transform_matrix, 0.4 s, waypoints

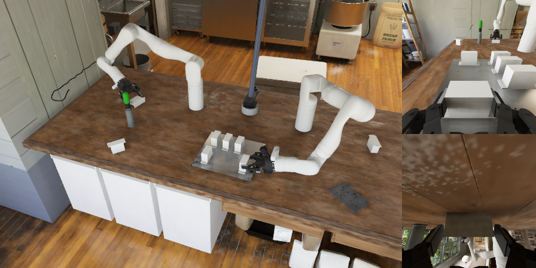R 143 -719 30, 22 74 -64, -96 29 0, 85. L 500 113 51, -2 -97 -25, -100 2 0, 65. Camera 1689 368 1190, -72 -30 -62, -36 93 -3
right matrix: -0.187 -0.957 0.221 0.143 -0.612 0.289 0.736 -0.719 -0.768 0.002 -0.640 0.030; gripper: 0.085
left matrix: -0.004 -1.000 -0.022 0.500 -0.247 0.022 -0.969 0.113 0.969 0.001 -0.247 0.051; gripper: 0.065

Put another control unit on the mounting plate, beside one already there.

right matrix: -0.187 -0.957 0.220 0.143 -0.614 0.289 0.734 -0.718 -0.767 0.002 -0.642 0.026
left matrix: -0.004 -1.000 -0.021 0.499 -0.246 0.022 -0.969 0.112 0.969 0.002 -0.246 0.048; gripper: 0.056
